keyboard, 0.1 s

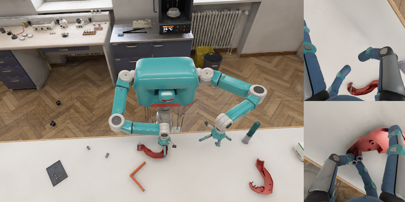R 47 1134 599, 2 100 7, -100 2 -1, 7, tips 0 -10 123, 81 0 119, 0 11 123, -81 0 119. L 367 1020 559, 0 100 0, -2 0 100, 25, tips 0 19 111, 97 0 108, 0 -19 111, -94 0 111. Base. Camera 1930, -3 74 67, 100 4 0

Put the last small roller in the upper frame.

R> x2 thumb 0 -2 1 middle 0 4 2 L> x1
